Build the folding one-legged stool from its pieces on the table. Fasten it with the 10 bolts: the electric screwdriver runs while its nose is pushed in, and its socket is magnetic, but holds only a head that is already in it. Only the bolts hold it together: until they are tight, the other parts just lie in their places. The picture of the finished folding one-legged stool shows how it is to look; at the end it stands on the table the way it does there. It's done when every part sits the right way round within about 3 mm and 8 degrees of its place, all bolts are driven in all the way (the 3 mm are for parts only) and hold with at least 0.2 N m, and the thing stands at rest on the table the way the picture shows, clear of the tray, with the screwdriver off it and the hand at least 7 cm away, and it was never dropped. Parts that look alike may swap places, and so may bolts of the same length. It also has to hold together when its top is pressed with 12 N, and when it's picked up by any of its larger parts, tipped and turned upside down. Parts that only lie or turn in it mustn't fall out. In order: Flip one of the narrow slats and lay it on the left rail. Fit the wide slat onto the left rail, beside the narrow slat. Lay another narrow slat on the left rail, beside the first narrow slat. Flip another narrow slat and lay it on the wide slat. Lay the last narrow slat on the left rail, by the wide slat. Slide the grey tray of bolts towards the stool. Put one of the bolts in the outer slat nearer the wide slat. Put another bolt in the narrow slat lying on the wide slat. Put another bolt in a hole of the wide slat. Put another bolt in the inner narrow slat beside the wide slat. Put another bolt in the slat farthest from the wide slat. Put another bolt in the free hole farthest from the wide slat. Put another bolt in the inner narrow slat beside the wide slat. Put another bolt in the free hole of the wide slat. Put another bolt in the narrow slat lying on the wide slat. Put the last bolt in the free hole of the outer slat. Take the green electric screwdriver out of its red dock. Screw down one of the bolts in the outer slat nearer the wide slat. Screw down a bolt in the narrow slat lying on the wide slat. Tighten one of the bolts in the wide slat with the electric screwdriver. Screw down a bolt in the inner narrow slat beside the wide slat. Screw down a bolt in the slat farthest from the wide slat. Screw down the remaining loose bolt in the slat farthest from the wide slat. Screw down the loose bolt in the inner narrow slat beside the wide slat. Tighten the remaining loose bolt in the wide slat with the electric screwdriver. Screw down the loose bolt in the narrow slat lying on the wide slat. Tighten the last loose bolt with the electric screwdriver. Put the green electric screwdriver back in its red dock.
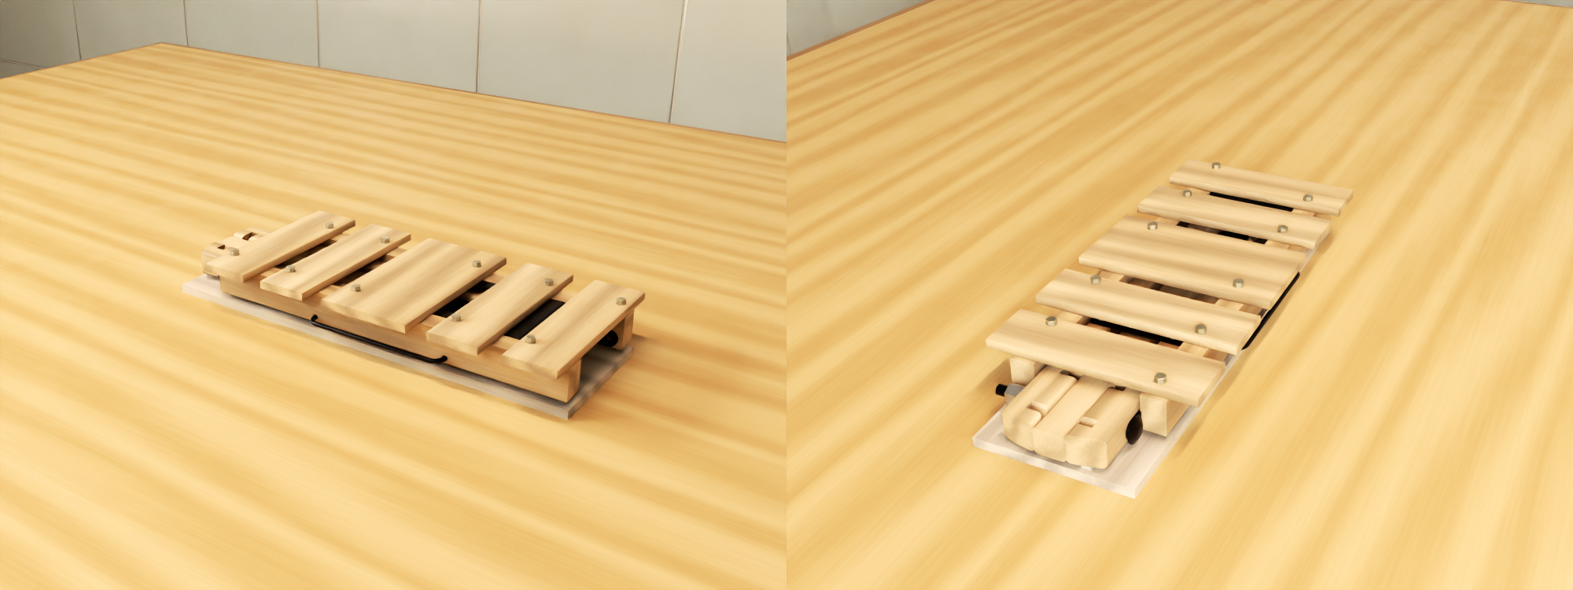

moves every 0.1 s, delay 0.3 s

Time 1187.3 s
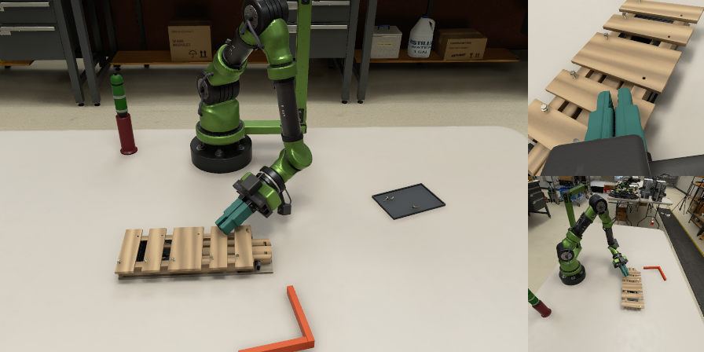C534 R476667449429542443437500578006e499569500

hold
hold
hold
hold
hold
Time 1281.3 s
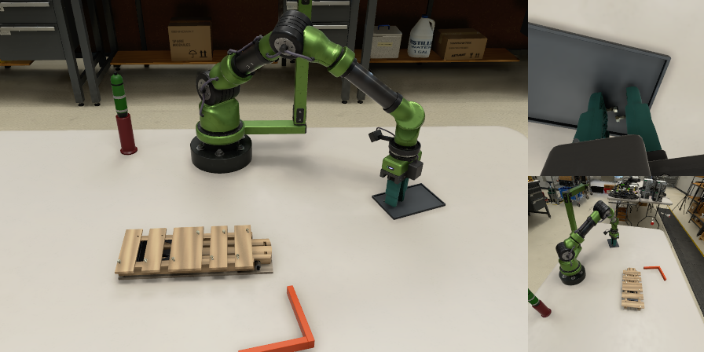C534 R578679488500600500430500429021e513579499

hold
hold
hold
R499505500500500500497
R498505500499500501497
hold
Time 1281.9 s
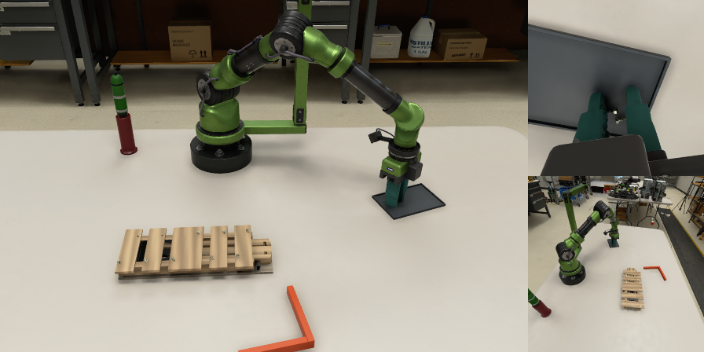C534 R578679488501600500429501429020e513580498

R498505499500500501497
hold
R498505499499500500497
hold
R497505498499500501497
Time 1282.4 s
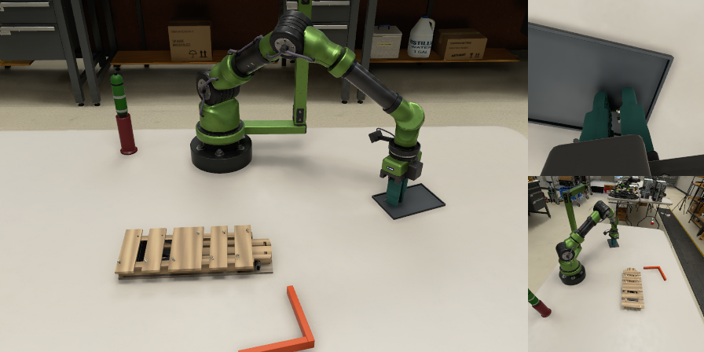C534 R578679489501600500429501429013e513580499

hold
R498506499500500501497
hold
hold
hold
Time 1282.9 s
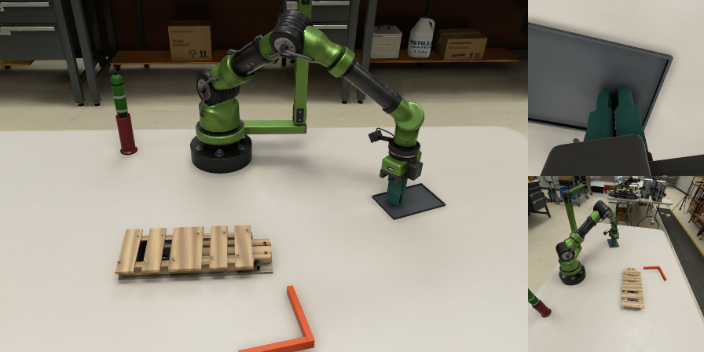C534 R578679489501600500429501429007e513579499

hold
hold
hold
hold
R499506500500500500518
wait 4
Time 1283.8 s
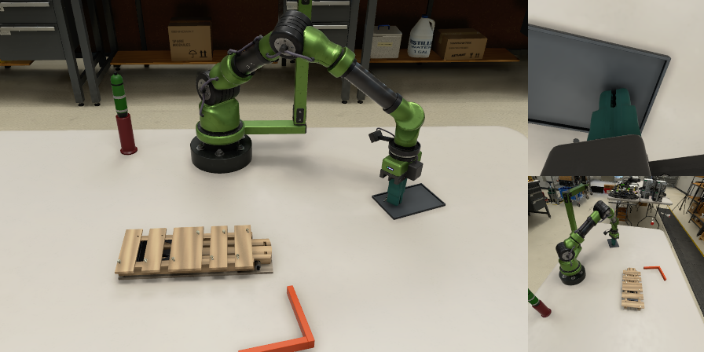C534 R578678488500600500429500429003e513579499

hold
hold
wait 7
R499499501
R499491500
R502486498
